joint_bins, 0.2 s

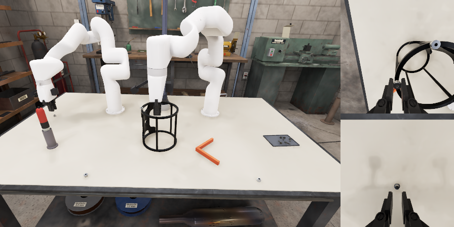R joints 14 -34 -90 145 -49 47 -128, 165 -688 69, 0 0 -100, -100 0 0, 18. L joints 50 13 -13 101 3 66 -53, 479 -8 229, 0 0 -100, -100 0 0, 15. Camera 1145 40 559, -89 1 -46, 0 100 3

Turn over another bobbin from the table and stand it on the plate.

128 128 128 128 128 128 128 52 128 130 128 129 128 126 128 0
